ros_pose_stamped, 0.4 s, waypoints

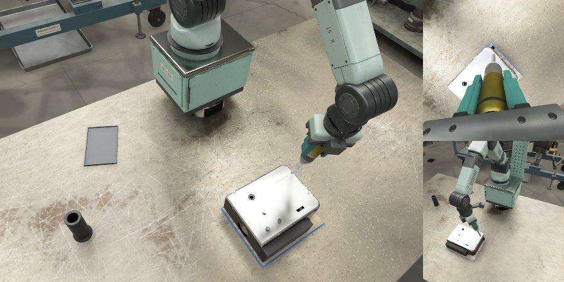R 475 -8 248, -19 11 -98, 59 81 -2, 34. Camera 662 -489 829, -46 40 -80, 57 82 8
pose: {position: {x: 0.4751, y: -0.0078, z: 0.2481}, orientation: {x: -0.307, y: -0.945, z: -0.026, w: 0.107}}
gripper: {position: 0.0338}

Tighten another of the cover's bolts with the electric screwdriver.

pose: {position: {x: 0.4756, y: -0.0089, z: 0.2471}, orientation: {x: -0.306, y: -0.945, z: -0.029, w: 0.110}}
gripper: {position: 0.0233}
